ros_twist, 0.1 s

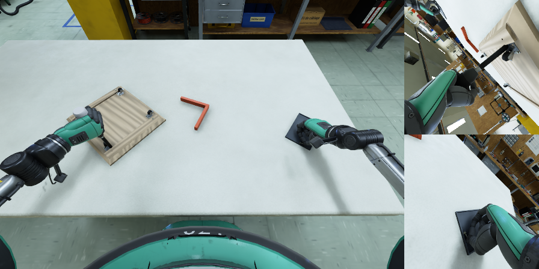R 457 -379 -3, 8 1 -100, 99 15 8, 0, tips 18 42 104, 19 53 106, 7 45 63, -10 43 56, -22 42 51. L 463 345 149, 96 27 -10, -25 96 16, 0, tips 35 -64 102, 20 -39 66, 6 -37 67, -10 -33 62, -22 -32 59. Base. Head 0 52. Camera 110 0 561, 54 0 -84, 0 -100 0

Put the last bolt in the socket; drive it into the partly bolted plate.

right_twist: {linear: {x: 0.000, y: 0.000, z: 0.000}, angular: {x: 0.00, y: 0.00, z: 0.00}}
right_gripper: {position: 0.000}
right_thumb: {thumb_x: 0.000, thumb_y: 0.000, thumb_z: 0.000}
right_index: {index_x: 0.000, index_y: 0.000, index_z: 0.000}
right_middle: {middle_x: 0.000, middle_y: 0.000, middle_z: 0.000}
right_ring: {ring_x: 0.000, ring_y: 0.000, ring_z: 0.000}
right_little: {little_x: 0.000, little_y: 0.000, little_z: 0.000}
left_twist: {linear: {x: 0.000, y: 0.000, z: 0.000}, angular: {x: 0.00, y: 0.00, z: 0.00}}
left_gripper: {position: 0.000}
left_thumb: {thumb_x: 0.000, thumb_y: 0.000, thumb_z: 0.000}
left_index: {index_x: 0.000, index_y: 0.000, index_z: 0.000}
left_middle: {middle_x: 0.000, middle_y: 0.000, middle_z: 0.000}
left_ring: {ring_x: 0.000, ring_y: 0.000, ring_z: 0.000}
left_little: {little_x: 0.000, little_y: 0.000, little_z: 0.000}
cmd_vel: {linear: {x: 0.000, y: 0.000}, angular: {z: 0.00}}
head: {pan: 0.00, tilt: 0.00}
